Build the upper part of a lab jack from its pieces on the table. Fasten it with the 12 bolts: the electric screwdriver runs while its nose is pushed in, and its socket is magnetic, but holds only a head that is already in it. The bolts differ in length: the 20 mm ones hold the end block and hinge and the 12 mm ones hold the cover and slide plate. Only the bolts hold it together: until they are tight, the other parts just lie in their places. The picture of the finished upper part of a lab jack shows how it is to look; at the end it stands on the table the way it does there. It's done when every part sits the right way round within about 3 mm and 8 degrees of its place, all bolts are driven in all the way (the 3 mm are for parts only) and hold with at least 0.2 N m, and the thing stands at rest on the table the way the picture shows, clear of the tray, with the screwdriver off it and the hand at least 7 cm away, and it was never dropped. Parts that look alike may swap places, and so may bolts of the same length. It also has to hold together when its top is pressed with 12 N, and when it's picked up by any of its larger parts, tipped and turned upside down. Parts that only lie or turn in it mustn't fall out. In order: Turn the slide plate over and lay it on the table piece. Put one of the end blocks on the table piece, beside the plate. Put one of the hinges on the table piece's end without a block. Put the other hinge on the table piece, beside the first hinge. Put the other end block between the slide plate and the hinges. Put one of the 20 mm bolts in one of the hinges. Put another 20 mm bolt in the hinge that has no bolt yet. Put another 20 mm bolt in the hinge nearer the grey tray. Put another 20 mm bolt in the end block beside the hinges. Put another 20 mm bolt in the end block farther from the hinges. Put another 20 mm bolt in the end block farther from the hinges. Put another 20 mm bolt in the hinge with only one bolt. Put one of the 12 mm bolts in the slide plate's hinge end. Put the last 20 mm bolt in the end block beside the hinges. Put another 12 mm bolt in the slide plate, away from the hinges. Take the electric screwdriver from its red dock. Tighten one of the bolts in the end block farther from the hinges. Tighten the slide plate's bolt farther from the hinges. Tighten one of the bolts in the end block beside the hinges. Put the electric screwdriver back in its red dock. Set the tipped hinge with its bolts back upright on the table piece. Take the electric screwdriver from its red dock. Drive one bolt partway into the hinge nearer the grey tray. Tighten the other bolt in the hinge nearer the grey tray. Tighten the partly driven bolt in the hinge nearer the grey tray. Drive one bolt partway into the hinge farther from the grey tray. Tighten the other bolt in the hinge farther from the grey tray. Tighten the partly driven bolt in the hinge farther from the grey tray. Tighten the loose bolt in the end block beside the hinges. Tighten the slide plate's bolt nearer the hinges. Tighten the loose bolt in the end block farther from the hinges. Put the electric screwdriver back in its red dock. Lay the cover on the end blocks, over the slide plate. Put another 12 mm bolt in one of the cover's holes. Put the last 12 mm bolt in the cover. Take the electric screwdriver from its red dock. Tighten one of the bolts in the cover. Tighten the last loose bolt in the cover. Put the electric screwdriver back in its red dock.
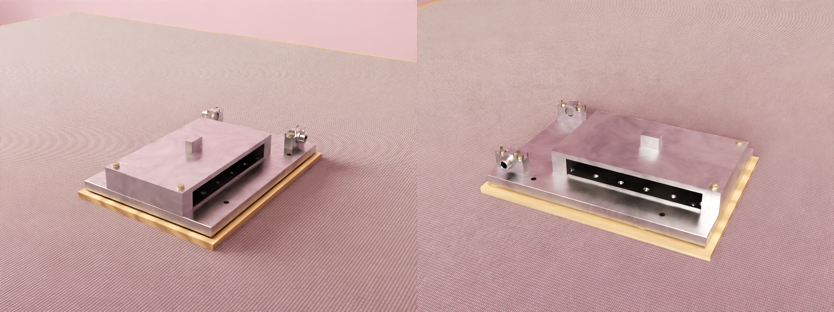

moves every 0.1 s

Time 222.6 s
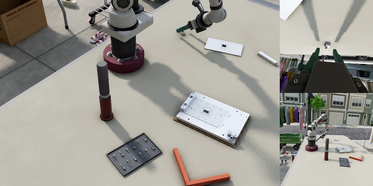C543 R548698571453566559421499439046

R499499500501471502500
R500498500501471502500
R500498500501471502500
R500499499500470502500
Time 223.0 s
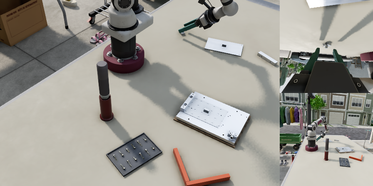C543 R548697571433564539449498414046

R500499499501470502500
R500499500501471502500
R500500500501471502500
R500500499501471502500
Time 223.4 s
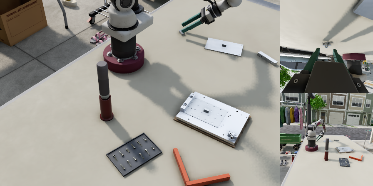C543 R548697570421561503495498400046

R499501499501472502500
R499501500501475502500
R499502500500480501500
R500502499500486501500
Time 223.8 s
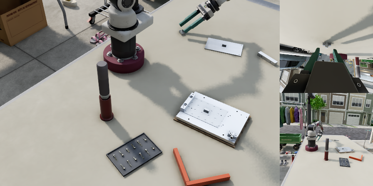C543 R548697570423559475531500405046

R500501499500493501500
hold
hold
hold
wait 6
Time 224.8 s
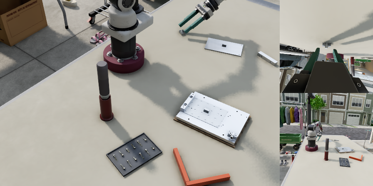C543 R548698570425559470537500407046

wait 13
R500502500
R500506501
R500509501
R501510501
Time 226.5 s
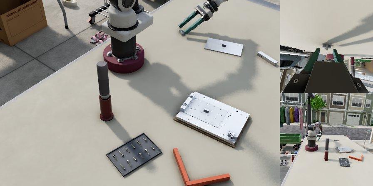C543 R548699570425559470537500407046

R501508501
hold
hold
hold
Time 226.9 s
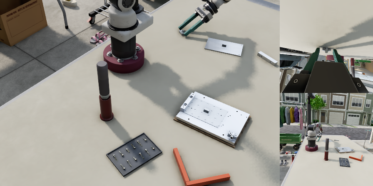C543 R548702570425559470537500407046

R500500500500500500460
R500500500500500500460
R500500500500500500460
R500500500500500500460
R500500500500500500471
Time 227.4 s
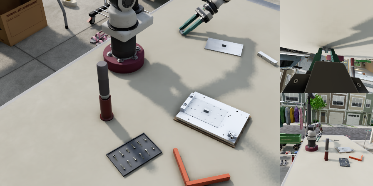C543 R548702570425559470537500407029

hold
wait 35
R500494500
R500487500
R502478494498503498500
